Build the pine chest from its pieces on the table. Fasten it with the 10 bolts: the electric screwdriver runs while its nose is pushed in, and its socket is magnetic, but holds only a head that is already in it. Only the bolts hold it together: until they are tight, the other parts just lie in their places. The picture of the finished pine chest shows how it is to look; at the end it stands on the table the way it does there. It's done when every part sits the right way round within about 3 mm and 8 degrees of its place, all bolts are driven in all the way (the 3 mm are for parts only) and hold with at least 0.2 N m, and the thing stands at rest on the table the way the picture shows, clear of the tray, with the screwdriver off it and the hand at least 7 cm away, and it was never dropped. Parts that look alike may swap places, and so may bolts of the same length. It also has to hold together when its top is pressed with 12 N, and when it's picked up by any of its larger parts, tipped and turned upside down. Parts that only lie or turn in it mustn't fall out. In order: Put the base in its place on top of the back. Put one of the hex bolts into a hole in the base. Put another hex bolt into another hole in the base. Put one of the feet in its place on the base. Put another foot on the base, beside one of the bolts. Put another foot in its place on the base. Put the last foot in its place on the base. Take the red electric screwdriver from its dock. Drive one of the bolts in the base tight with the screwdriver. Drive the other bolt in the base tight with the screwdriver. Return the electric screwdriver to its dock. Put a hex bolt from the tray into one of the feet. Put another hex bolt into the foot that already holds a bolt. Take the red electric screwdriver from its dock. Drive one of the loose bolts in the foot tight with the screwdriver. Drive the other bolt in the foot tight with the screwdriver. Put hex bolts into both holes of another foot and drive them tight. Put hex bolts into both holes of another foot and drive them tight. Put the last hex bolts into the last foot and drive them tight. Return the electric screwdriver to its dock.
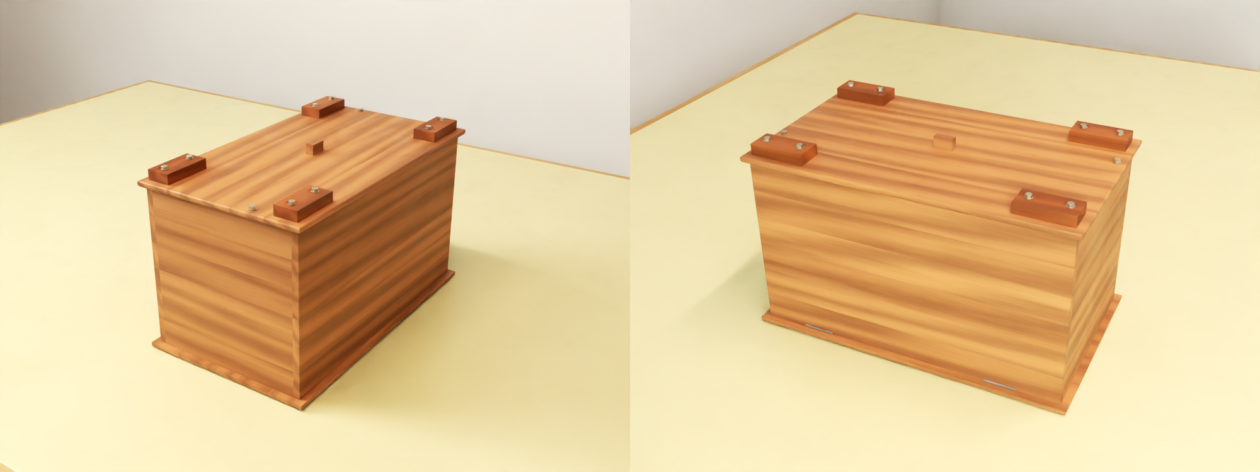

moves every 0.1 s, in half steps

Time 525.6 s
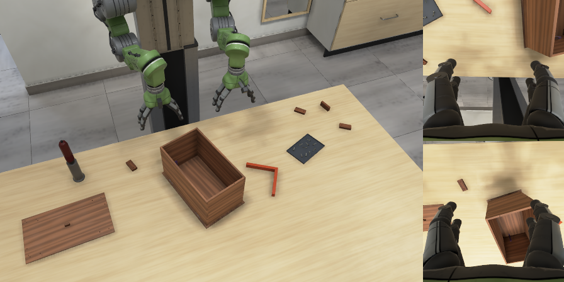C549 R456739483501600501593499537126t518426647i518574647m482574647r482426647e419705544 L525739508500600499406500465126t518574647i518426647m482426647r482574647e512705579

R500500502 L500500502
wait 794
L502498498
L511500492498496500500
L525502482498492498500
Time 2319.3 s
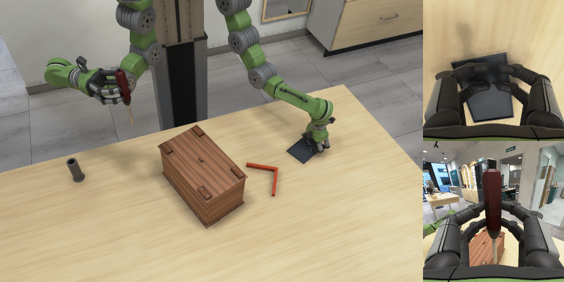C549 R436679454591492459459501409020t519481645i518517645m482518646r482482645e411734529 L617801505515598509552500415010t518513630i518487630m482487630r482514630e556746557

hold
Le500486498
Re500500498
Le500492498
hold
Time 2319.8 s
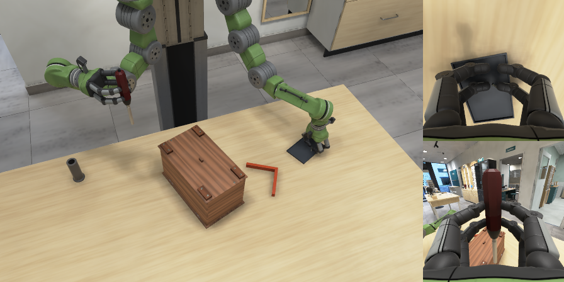C549 R436679454591492459459501409020t519481645i518517645m482518646r482482645e412734530 L617802506515598509552500415010t518513630i518487630m482487630r482514630e556745557

hold
hold
hold
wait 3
L500494502500498500500
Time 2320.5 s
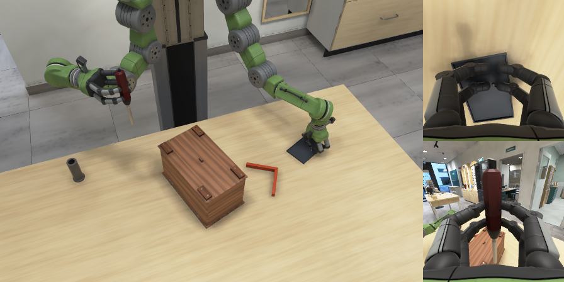C549 R436679454591492459459501409020t519481645i518517645m482518646r482482645e412734530 L617801505515598509552500415010t518513630i518487630m482487630r482514630e556745557

L500490502500494500500
L497486504500486500500
L495486503500476500500
L496486501500462500500
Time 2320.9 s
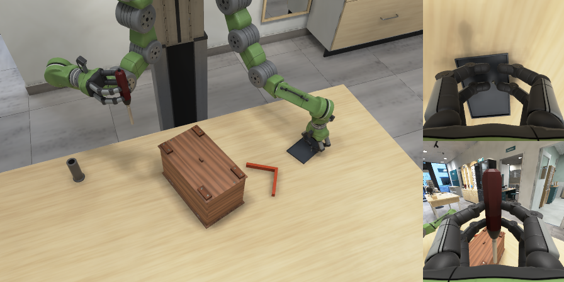C549 R436679454591492459459501409020t519481645i518517645m482518646r482482645e412734530 L617799506514598510558500419010t518513630i518487630m482487630r482514630e556744557

L496486501500454500500
L494488501500448500500
L494490501500448500500
L494490501500452500500
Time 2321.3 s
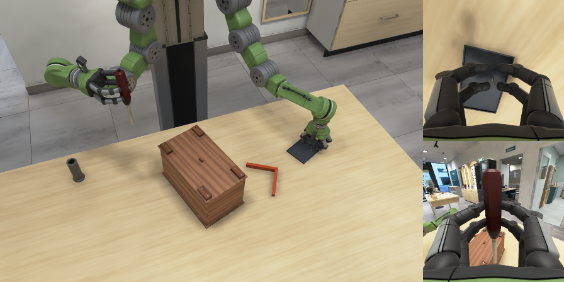C549 R436679454591492459459501409020t519481645i518517645m482518646r482482645e412734530 L615797506510598515585500447010t518513630i518487630m482487630r482514630e558741554

L496490501500462500500
L498494502500474500500
L498496502500486502500
hold
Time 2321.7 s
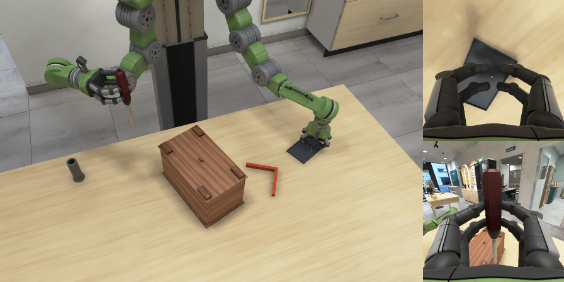C549 R436679454591492459459501409020t519481645i518517645m482518646r482482645e412734530 L615796506506598517594500465010t518513630i518487630m482487630r482514630e559739553

L500498502500498500500
hold
hold
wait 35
L499502504500498500500
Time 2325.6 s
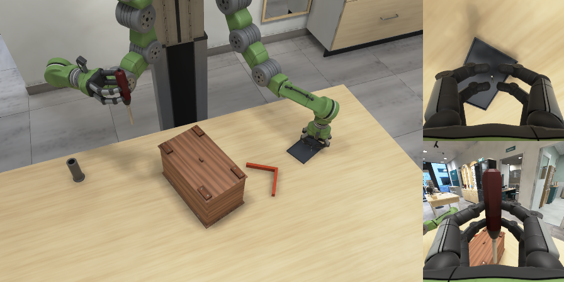C549 R436679454591492459459501409020t519481645i518517645m482518646r482482645e412734530 L615796506506598517594500466010t518513630i518487630m482487630r482514630e560739553

L497508504500494500500
L497514504500490500500
L497520506500488500500
Rm501466481 L497520506500488500500
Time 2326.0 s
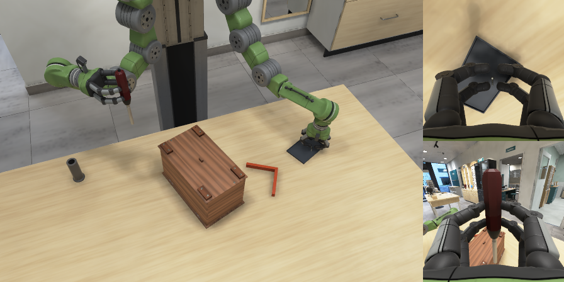C549 R436679454591492459459501409020t519481645i518517645m482518646r482482645e412734530 L614799506505598518596500472010t518513630i518487630m482487630r482514630e560739553

Rm501466481 L495518505498492500500
Ri501466482r501535481 L498510502498496500500
Ri501466482r501535481 L499510504
Ri501466482r501535481 L500506502
